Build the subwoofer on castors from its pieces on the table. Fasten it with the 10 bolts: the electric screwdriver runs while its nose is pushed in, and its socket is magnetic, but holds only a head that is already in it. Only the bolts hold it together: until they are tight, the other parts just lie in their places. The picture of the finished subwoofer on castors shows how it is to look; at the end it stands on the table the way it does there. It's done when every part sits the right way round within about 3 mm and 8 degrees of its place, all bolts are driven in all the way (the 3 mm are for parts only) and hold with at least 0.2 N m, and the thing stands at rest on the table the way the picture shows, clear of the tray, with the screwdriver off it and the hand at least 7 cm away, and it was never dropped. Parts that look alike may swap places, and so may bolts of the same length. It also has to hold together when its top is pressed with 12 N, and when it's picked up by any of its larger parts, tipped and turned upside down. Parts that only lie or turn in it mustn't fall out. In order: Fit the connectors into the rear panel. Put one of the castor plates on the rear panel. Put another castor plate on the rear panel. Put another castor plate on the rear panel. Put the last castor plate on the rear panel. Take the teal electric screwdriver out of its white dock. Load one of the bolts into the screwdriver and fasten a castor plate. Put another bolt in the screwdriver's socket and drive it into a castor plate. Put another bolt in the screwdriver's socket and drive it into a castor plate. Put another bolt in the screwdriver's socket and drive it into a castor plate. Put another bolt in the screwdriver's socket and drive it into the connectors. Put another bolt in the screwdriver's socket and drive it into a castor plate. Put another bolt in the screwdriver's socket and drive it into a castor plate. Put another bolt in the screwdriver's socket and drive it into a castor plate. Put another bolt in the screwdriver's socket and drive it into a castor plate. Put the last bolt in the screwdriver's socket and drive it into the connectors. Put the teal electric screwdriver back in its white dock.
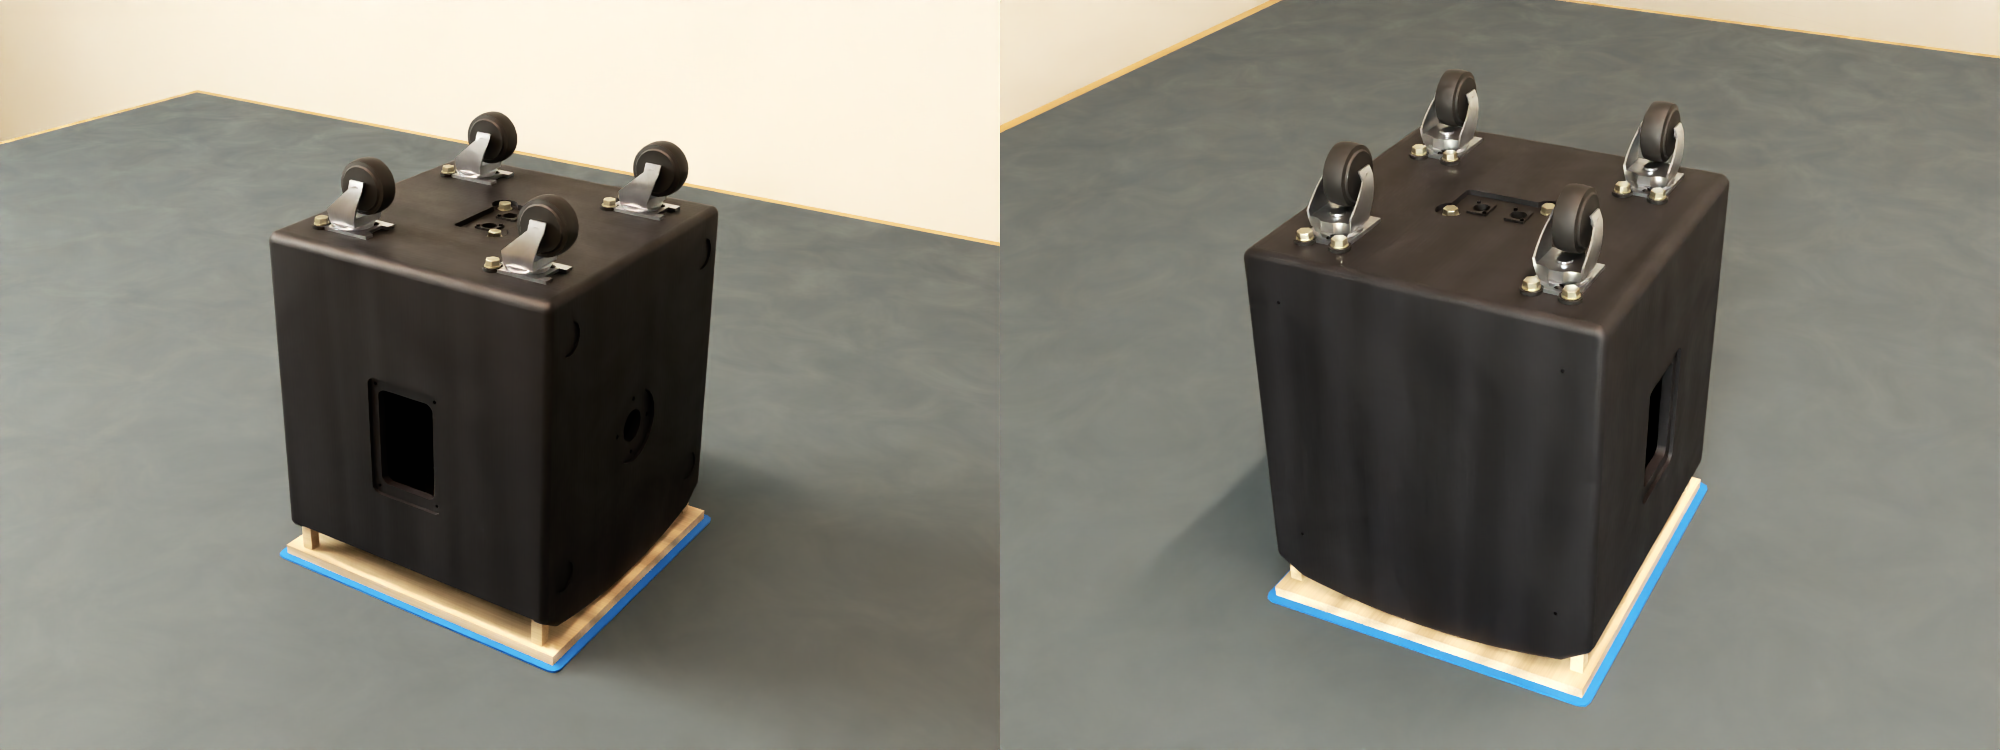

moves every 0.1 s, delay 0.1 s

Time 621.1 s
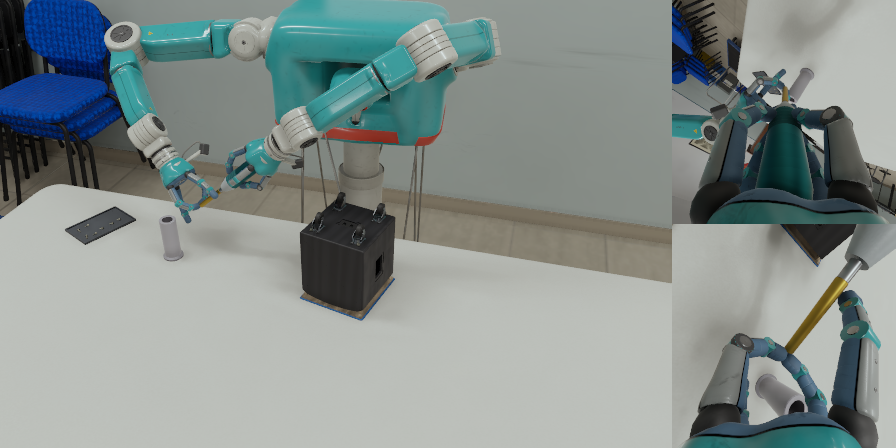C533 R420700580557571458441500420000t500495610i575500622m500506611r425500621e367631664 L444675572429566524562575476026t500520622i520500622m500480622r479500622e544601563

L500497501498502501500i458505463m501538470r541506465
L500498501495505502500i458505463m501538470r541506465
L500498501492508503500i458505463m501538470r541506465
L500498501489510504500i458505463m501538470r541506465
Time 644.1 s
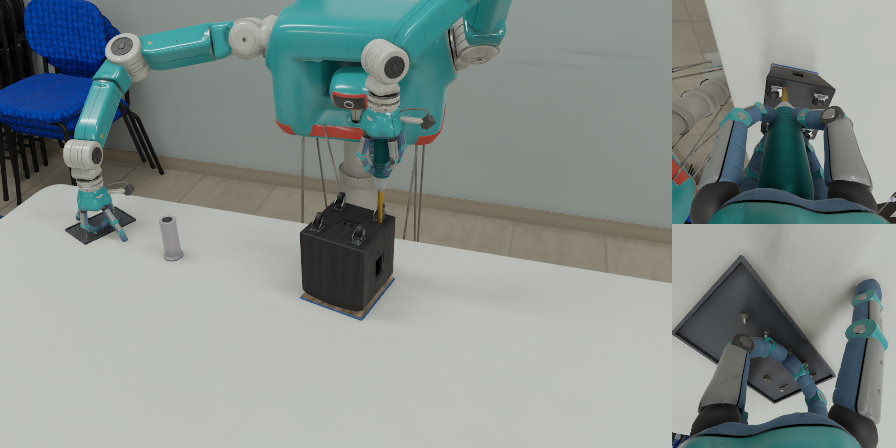C533 R349729602500600500444500417000t500495611i588500616m500506611r413500616e368637660 L522653543500600500545500411026t500520622i520500622m500480622r479500622e576562575

Li459505464m501538470r541505465
Rt500506495m500490492r505500503 Li459505464m501538470r541505465
R500499500t500507494i495500503m500489491r504500503 Li459505464m501538470r541505465
R500498500m500488491 Li459505464m501538470r541505465
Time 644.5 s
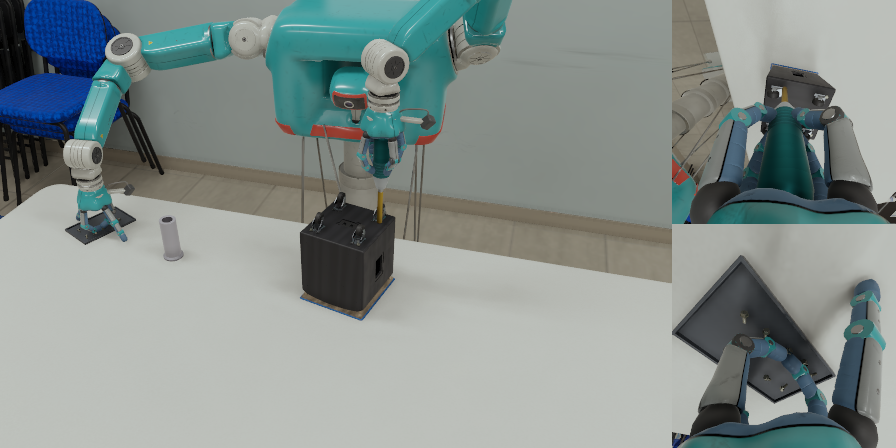C533 R349729602500600500444500417000t500495611i587500616m500506611r413500616e368637660 L522653543500600500545500411026t500520622i520500622m500480622r479500622e576562575

R500495501 Li459505464m501538470r541505465
R499493501i495500503r502500501 Li459505464m501538470r541505465
R499494500i495500503 Li459505464m501538470r541505465
Ri496500502 Li459505464m501538470r541505465
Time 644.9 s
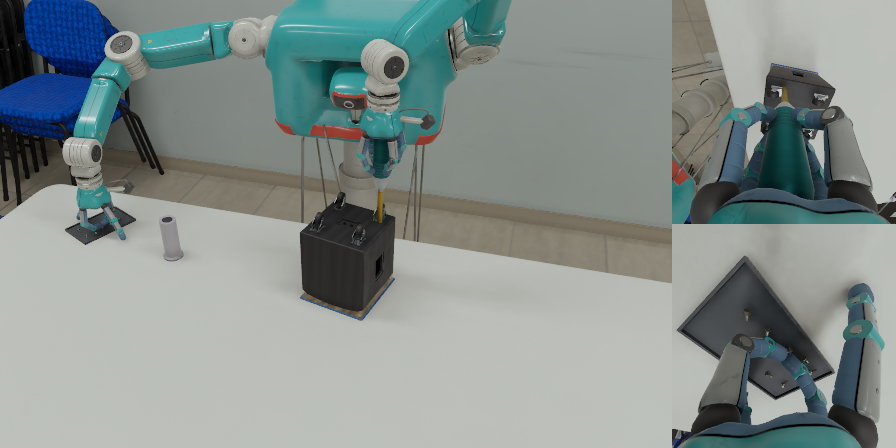C533 R349728602500600500444500417000t500495611i582500619m500505611r418500619e367636660 L522653543500600500545500411026t500520622i520500622m500480622r479500622e576562575

Li459505464m501538470r541505465
Ri497500501 Li459505464m501538470r541505465
Ri497500501 Li459505464m501538470r541505465
Rt500507495i497500501m500490492 Li459505464m501538470r541505465
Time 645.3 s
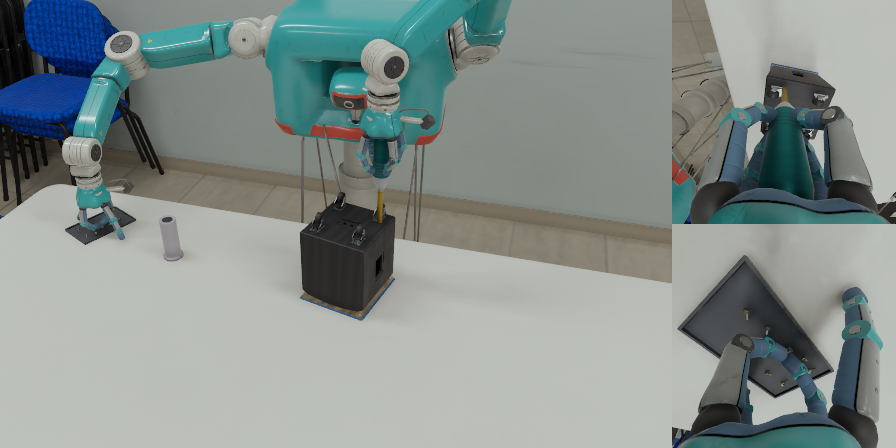C533 R349727602500600500444500417000t500495611i578500621m500505611r419500620e367636660 L522653543500600500545500411026t500520622i520500622m500480622r479500622e576562575

Rt500504497i499500500m500494495r495500497 Li459505464m501538470r541505465
Rt500503498i505500498m500495496r493500495 Li459505464m501538470r541505465
Ri507500496r492500495 Li459505464m501538470r541505465
Ri507500496r493500495 Li459505464m501538470r541505465
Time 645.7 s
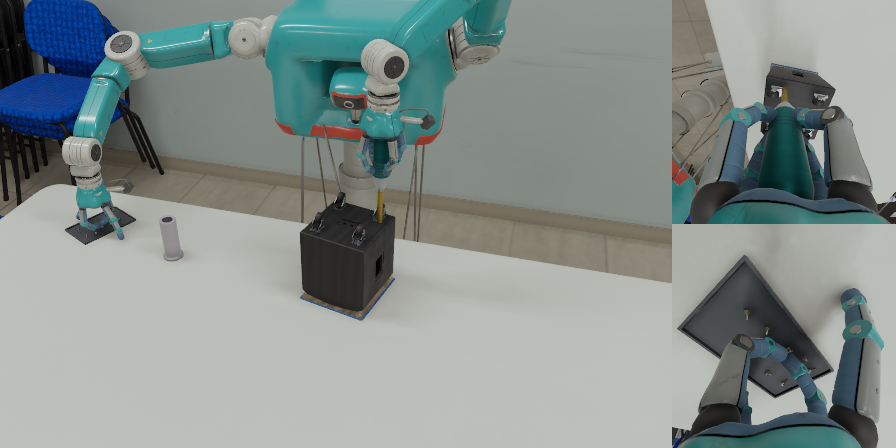C533 R349727602500600500444500417000t500495611i580500620m500505611r416500618e367636660 L522653543500600500545500411026t500520622i520500622m500480622r479500622e576562575

Ri505500497 Li459505464m501538470r541505465
Ri504500498 Li459505464m501538470r541505465
Li459505464m501538470r541505465
Rt500503498i502500499r497500498 Li459505464m501538470r541505465
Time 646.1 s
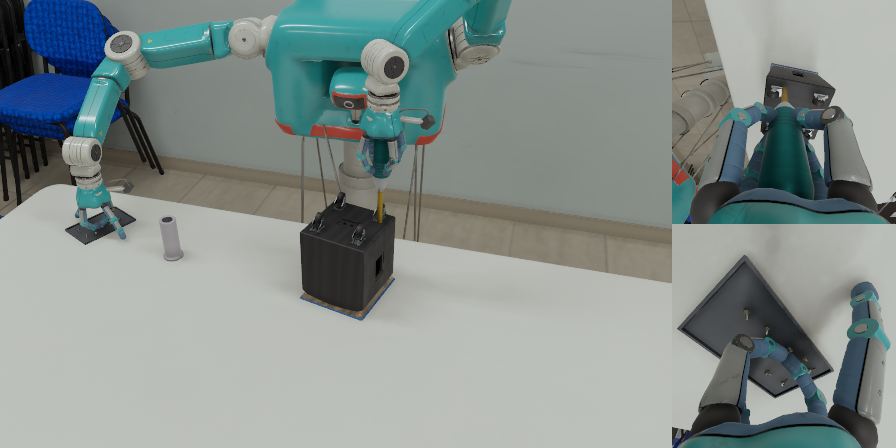C533 R349727602500600500444500417000t500495611i586500616m500505611r412500615e367636660 L522653543500600500545500411026t500520622i520500622m500480622r479500622e576562575

Li459505464m501538470r541505465
Li459505464m501538470r541505465
Li459505464m501538470r541505465
Li459505464m501538470r541505465
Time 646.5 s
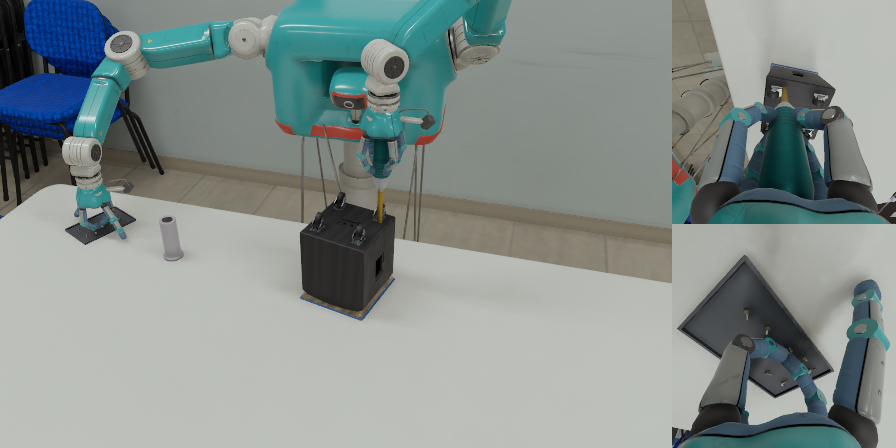C533 R349727602500600500444500417000t500496610i587500616m500505611r409500613e367636660 L522653543500600500545500411026t500520622i520500622m500480622r479500622e576562575

Li459505464m501538470r541505465
Li459505464m501538470r541505465
Li459505464m501538470r541505465
Li459505464m501538470r541505465
Li459505464m501538470r541505465
Li459505464m501538470r541505465
Li459505464m501538470r541505465
Li459505464m501538470r541505465
